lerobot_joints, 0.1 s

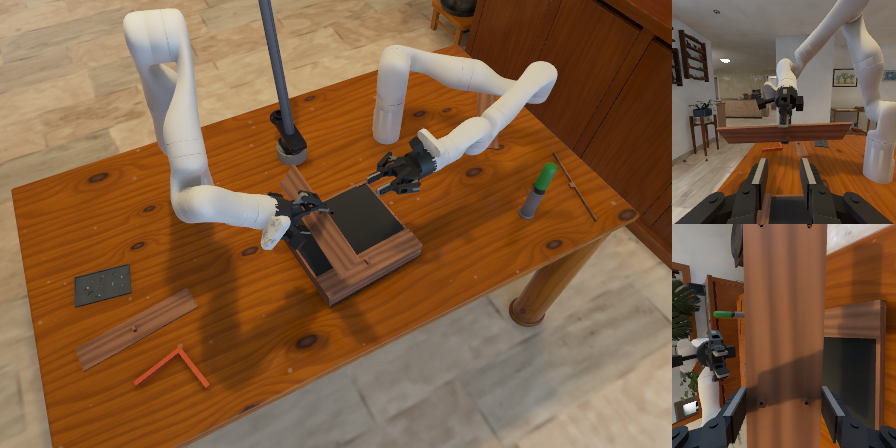R joints 5 23 14 111 -59 73 41, 448 -126 1026, 0 77 -63, 1 -63 -77, 69. L joints -53 92 -88 124 2 14 91, 433 65 1040, 8 -100 0, -100 -8 0, 34. Camera 1078 -391 1966, -51 27 -82, 45 89 1
{"right_j1.pos": 5.3, "right_j2.pos": 22.6, "right_j3.pos": 13.9, "right_j4.pos": 110.6, "right_j5.pos": -59.4, "right_j6.pos": 72.6, "right_j7.pos": 41.1, "right_grip.pos": 81, "left_j1.pos": -52.5, "left_j2.pos": 92.2, "left_j3.pos": -88.1, "left_j4.pos": 123.9, "left_j5.pos": 2.0, "left_j6.pos": 13.8, "left_j7.pos": 91.0, "left_grip.pos": 40}

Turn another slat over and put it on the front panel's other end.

{"right_j1.pos": 0.4, "right_j2.pos": 29.6, "right_j3.pos": 10.1, "right_j4.pos": 114.6, "right_j5.pos": -71.7, "right_j6.pos": 79.0, "right_j7.pos": 53.9, "right_grip.pos": 69, "left_j1.pos": -52.4, "left_j2.pos": 92.4, "left_j3.pos": -88.1, "left_j4.pos": 123.8, "left_j5.pos": 2.1, "left_j6.pos": 13.9, "left_j7.pos": 91.1, "left_grip.pos": 35}
